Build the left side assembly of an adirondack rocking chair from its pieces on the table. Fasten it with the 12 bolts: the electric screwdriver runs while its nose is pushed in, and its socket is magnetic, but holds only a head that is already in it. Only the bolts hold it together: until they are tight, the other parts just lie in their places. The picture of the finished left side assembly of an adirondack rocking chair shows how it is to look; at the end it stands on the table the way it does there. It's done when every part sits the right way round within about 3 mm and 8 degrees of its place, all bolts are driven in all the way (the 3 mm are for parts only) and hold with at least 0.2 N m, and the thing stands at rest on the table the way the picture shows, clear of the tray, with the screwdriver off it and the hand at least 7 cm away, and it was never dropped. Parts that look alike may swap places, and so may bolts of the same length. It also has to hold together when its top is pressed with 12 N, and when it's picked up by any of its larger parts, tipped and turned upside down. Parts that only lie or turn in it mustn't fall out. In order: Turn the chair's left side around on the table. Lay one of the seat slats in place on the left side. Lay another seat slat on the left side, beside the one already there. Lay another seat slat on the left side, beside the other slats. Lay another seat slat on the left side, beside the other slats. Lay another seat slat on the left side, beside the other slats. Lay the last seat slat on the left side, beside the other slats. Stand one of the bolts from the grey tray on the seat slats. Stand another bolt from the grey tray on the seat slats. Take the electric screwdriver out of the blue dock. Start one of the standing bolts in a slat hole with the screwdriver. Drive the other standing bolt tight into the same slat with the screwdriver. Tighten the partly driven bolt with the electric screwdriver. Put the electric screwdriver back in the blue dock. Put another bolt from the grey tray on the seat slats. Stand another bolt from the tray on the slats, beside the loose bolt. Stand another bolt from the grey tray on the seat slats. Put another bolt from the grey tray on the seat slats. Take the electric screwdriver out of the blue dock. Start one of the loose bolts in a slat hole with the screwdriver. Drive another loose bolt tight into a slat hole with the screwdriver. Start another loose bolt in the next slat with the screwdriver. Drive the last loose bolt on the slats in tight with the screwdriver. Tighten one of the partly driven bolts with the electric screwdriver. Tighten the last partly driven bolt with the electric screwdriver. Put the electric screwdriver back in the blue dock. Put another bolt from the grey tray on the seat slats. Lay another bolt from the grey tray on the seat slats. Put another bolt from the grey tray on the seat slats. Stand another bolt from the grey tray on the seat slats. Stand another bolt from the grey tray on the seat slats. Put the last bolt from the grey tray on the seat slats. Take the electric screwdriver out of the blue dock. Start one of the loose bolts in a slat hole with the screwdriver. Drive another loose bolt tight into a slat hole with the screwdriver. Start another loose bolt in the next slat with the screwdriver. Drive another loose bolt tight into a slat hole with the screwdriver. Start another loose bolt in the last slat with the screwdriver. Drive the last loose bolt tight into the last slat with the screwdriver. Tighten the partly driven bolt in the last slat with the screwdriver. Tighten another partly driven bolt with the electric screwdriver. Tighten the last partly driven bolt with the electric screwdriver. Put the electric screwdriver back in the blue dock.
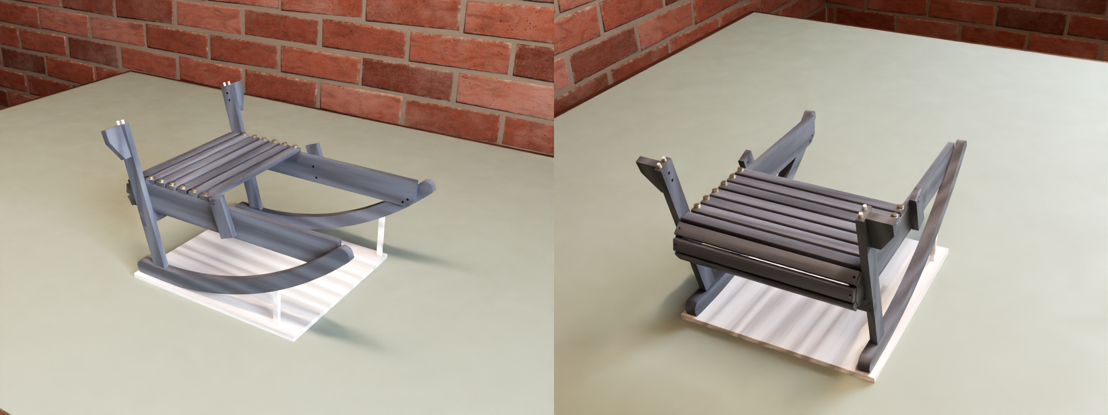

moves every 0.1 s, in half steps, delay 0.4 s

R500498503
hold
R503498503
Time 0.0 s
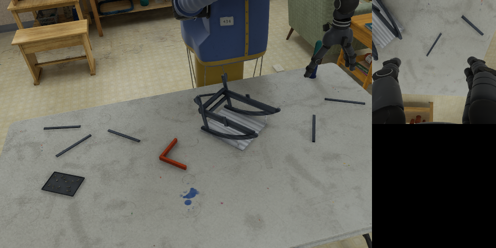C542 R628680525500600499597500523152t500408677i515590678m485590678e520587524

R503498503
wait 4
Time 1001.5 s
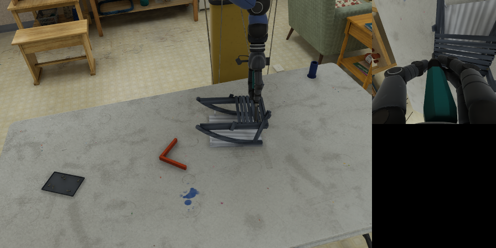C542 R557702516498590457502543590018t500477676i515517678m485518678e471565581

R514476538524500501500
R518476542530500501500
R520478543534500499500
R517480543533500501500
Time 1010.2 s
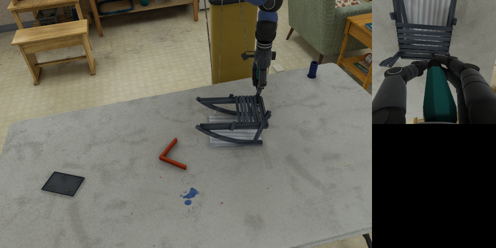C542 R563701535499600503502498600018t500477676i515516677m485518678e479565578

R495476520e487488505
R490480531
R486482541501500499500
R484486549
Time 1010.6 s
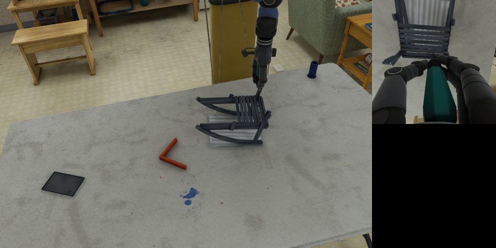C542 R563698535499600502501498600018t500477676i515516677m485518678e478563579

R484490549e473496508
R490494537
R492496526
hold
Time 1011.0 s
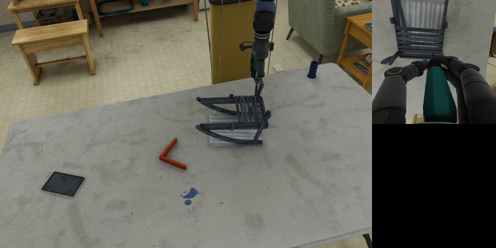C542 R561694540499600502502498600018t500477676i515516677m485518678e473560581

R500496506
hold
hold
hold
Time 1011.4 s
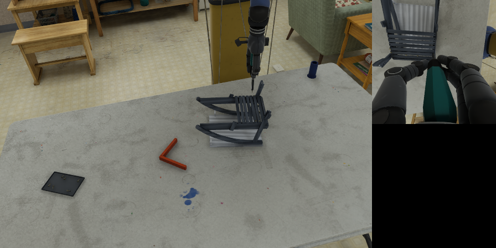C542 R558693549500600503502497600018t500477676i515516677m485518678e468559582

hold
hold
hold
hold
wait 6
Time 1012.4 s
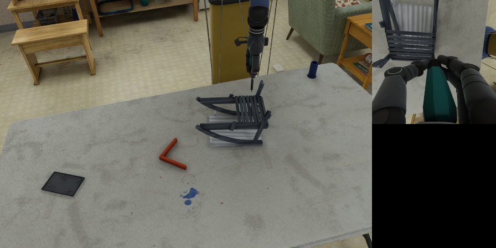C542 R558693549499600503502497600018t500477676i515516677m485518678e468560583

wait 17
R500500503
R499506501
R499512501
R500514503
R500512503
R500506503
R500502503
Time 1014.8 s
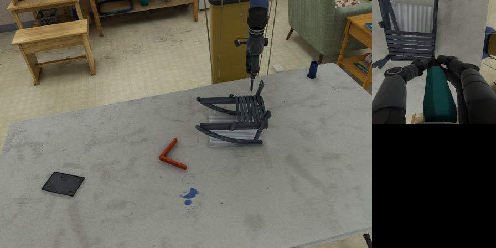C542 R557694549499600503502497600018t500477676i515516677m485518678e468560582

hold
R501498501
hold
hold
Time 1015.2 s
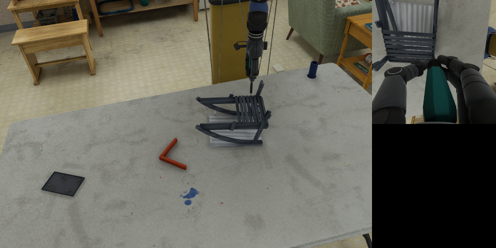C542 R557698549499600503502497600018t500477676i515516677m485518678e468562582

hold
hold
hold
hold
hold
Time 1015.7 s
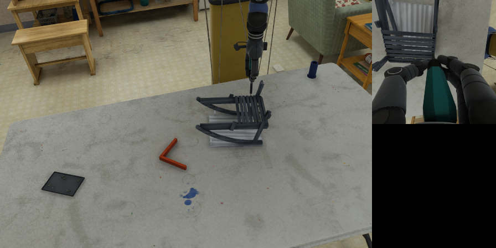C542 R557698549499600503502497600018t500477676i515516677m485518678e468563582

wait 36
R503494503
R503492503
hold
hold
R500496503
R501498501
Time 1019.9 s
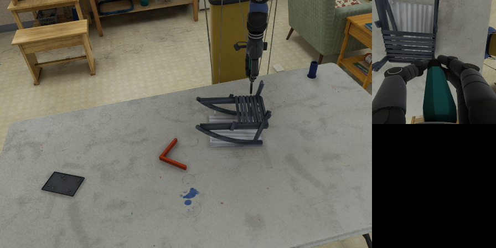C542 R557698549499600503502497600018t500477676i515516677m485518678e468563582

R503500503
hold
hold
hold
hold
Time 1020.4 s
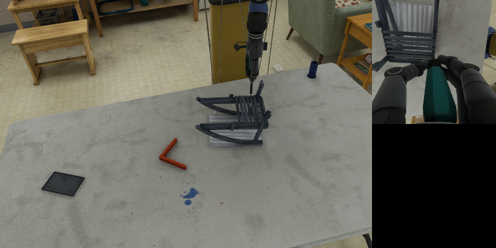C542 R557698549499600503502497600018t500477676i515516677m485518678e468563582

hold
hold
hold
hold
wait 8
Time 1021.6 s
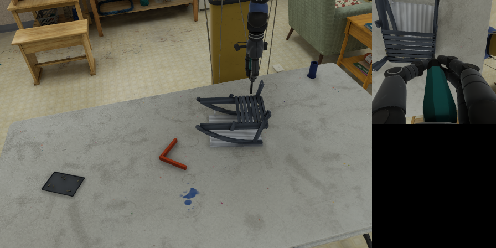C542 R557698549499600503502497600018t500477676i515516677m485518677e468563582

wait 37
R500494503
hold
hold
hold
Ri500484493
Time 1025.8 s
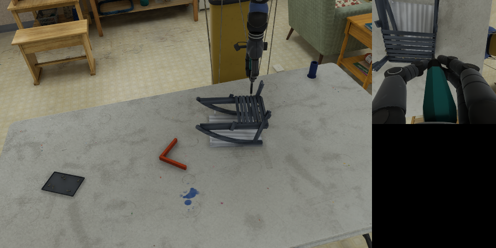C542 R557698549500600503502497600018t500477676i515516677m485518677e468563582

R501496501
R501498501
hold
R503498503
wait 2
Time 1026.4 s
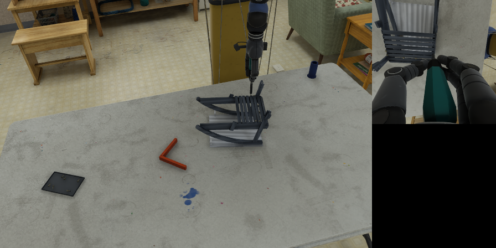C542 R557698549499600503502497600018t500477676i515516677m485518678e468563582

hold
hold
hold
hold
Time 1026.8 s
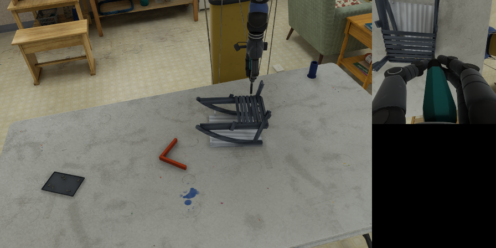C542 R557698549499600503502497600018t500477676i515516677m485518677e469563582

hold
hold
hold
hold
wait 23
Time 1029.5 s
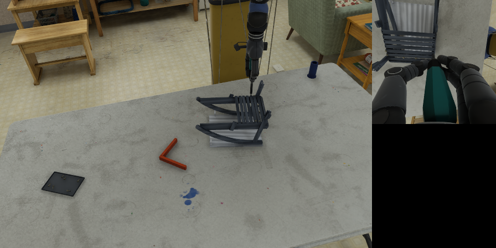C542 R557698549499600503502497600018t500477676i515516677m485518677e468563582

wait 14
Rm500481492
hold
hold
hold
R501494501
hold
hold
hold
hold
R502496504
R502498504
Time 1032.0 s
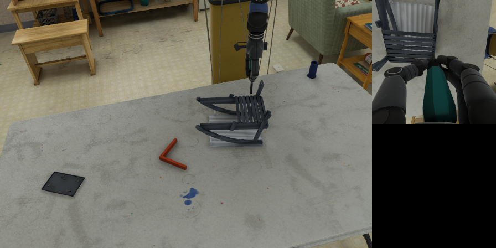C542 R557698549499600503502497600018t500477676i515516677m485518677e468563582

hold
hold
hold
hold
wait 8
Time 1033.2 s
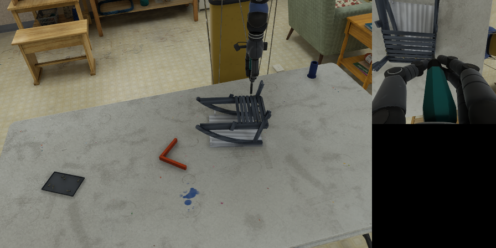C542 R557698549499600503502497600018t500477676i515516677m485518677e468563582

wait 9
R501494501
R501496501
hold
hold
hold
R502498504
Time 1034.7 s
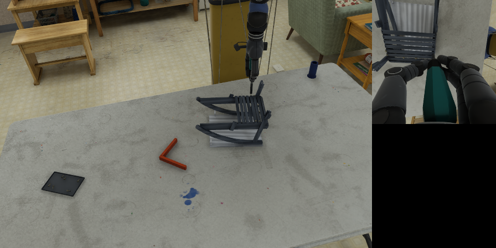C542 R557698549499600503502497600018t500477676i515516677m485518677e468563582

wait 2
R502496504
R500498503
hold
R500498500
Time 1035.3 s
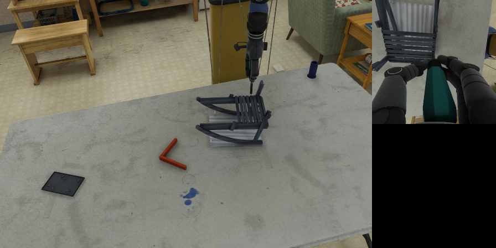C542 R557698549499600503502497600018t500477676i515516677m485518677e468563582

hold
R503498500
R504498501
hold
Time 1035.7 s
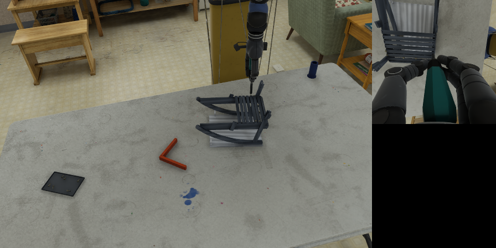C542 R557698549500600503502497600018t500477676i515516677m485518677e468563582

R504498504
R503498506
R500498506
hold
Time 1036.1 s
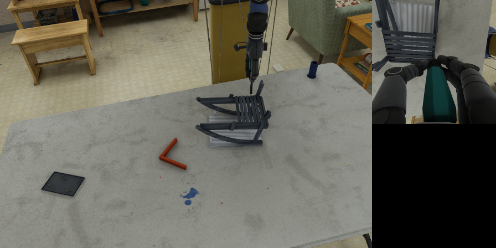C542 R557698548499600503502497600017t500477676i515516677m485518677e469563582

R499496504
hold
R501494501
hold
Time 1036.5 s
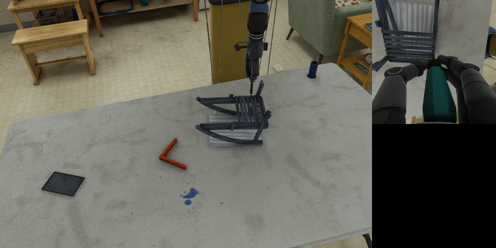C542 R557699549499600503502497600017t500477676i515516677m485518677e469563582

hold
hold
hold
hold
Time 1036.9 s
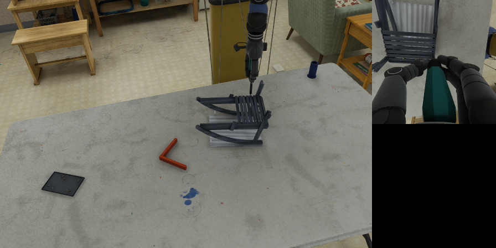C542 R557699549499600503502497600018t500477676i515516677m485518677e468563582

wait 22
R503496503
hold
R503496503
R503496503
R503498500
R503500500
hold
R502498504
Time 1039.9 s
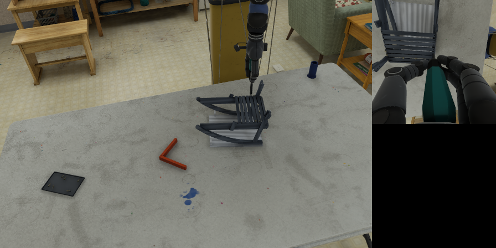C542 R557699549499600503502497600018t500477676i515516677m485518677e468564582

hold
R500496506
hold
R500496503
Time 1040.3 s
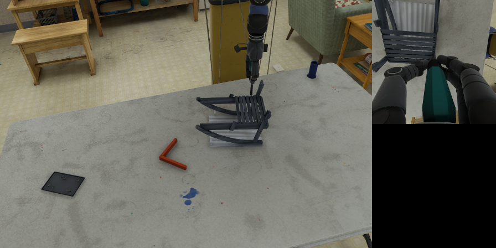C542 R557700548499600503502497600018t500477676i515516677m485518677e469564582

hold
R501496501
hold
R503496500
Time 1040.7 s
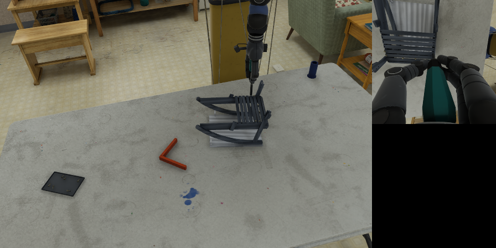C542 R557700549499600503502497600018t500477676i515516677m485518677e469564582

hold
R503496503
R503496506
R502494507
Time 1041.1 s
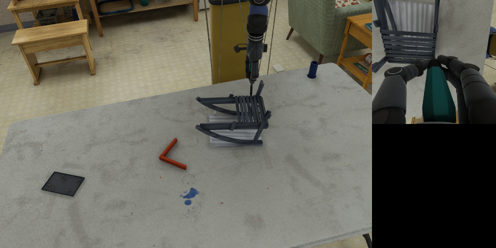C542 R557700549499600503502497600018t500477676i515516677m485518677e469564582

hold
hold
R501496501
hold
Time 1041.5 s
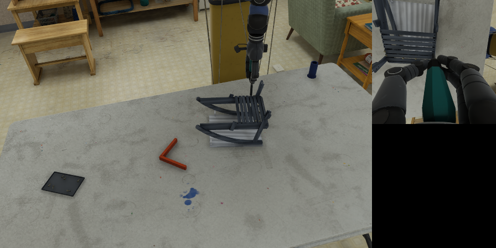C542 R557700549499600503502497600018t500477676i515516677m485518677e469564581

hold
hold
hold
hold
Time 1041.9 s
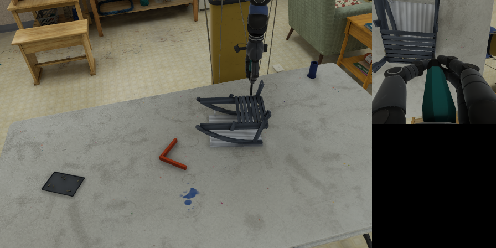C542 R557700549499600503502497600018t500477676i515516677m485518677e469564582

hold
hold
hold
hold
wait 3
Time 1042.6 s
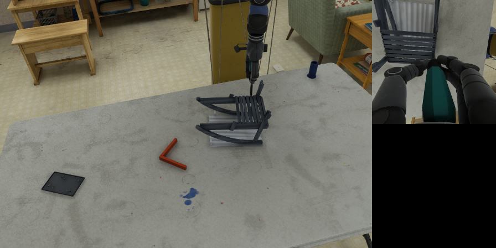C542 R557700549499600503502497600018t500477676i515516677m485518677e469564582

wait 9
R500498503
R500500503
R503502503e506502497
R503504503
hold
R500504503
hold
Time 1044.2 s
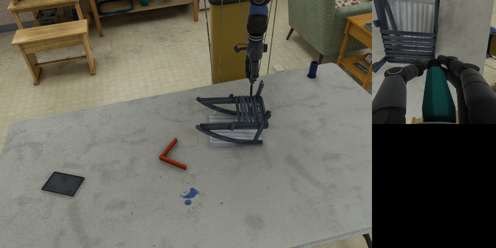C542 R557700549499600503502497600017t500477676i515516677m485518677e469565582

hold
hold
R499502504
hold
